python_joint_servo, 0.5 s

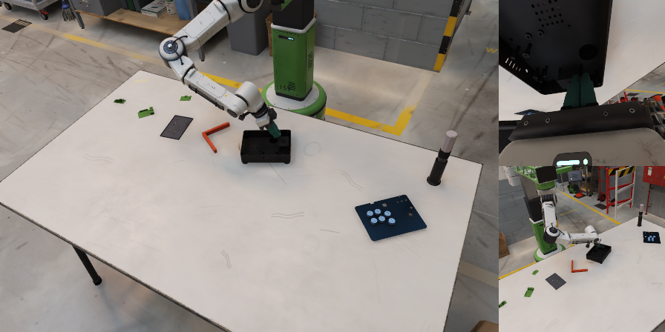R joints 31 75 -118 109 -97 48 142, 601 250 829, -19 40 -89, -90 -43 0, 6. Torso joints 448. Base. Camera 1633 825 1897, -56 -40 -73, -49 86 -9
arm.servo_j([0.532, 1.317, -2.052, 1.906, -1.701, 0.832, 2.486])
arm.gripper.move(0.006)
torso.move(0.448)
base.move(0.000, 0.000, 0.000)

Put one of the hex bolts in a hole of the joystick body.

arm.servo_j([0.531, 1.307, -2.061, 1.894, -1.708, 0.825, 2.478])
arm.gripper.move(0.004)
